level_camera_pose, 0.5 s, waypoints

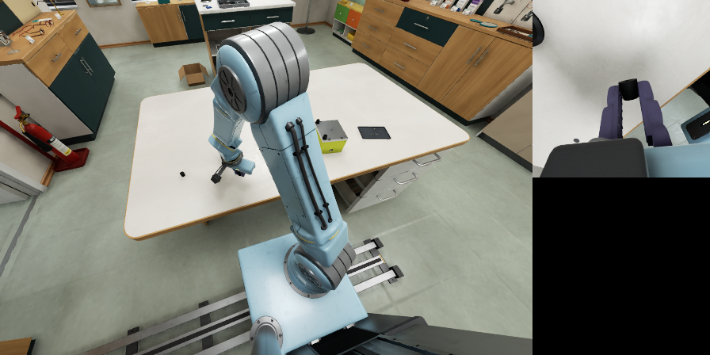R -113 565 429, 5 99 12, 92 0 -39, 17. Base. Camera 1407, 0 81 58, 100 0 0
R472641357505599512592500461017 B500500500

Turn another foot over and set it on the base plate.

R512634376480595478571498429000
